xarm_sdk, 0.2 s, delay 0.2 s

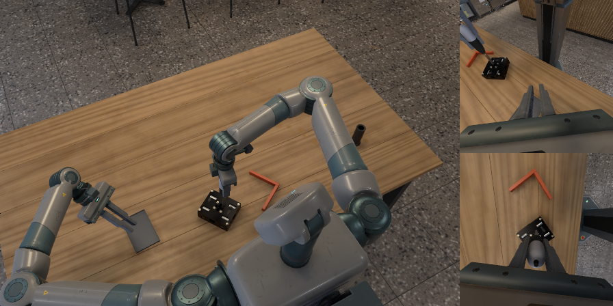R 456 -17 180, 0 0 -100, -99 16 0, 35. L 465 322 182, -49 -47 -73, -71 71 2, 15. Base. Camera -162 278 1403, 50 -26 -83, -45 -90 1
right.set_servo_cartesian([455.6, -16.8, 180.5, -179.8, -0.1, -99.3])
right.set_gripper_position(230)
left.set_servo_cartesian([464.5, 321.8, 182.3, 178.5, -43.1, -134.1])
left.set_gripper_position(101)
base.move(0.0, 0.0, 0.0)

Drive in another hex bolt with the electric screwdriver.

right.set_servo_cartesian([454.9, -16.7, 176.0, -180.2, 0.0, -99.4])
right.set_gripper_position(164)
left.set_servo_cartesian([464.9, 321.8, 182.2, 178.5, -43.1, -134.1])
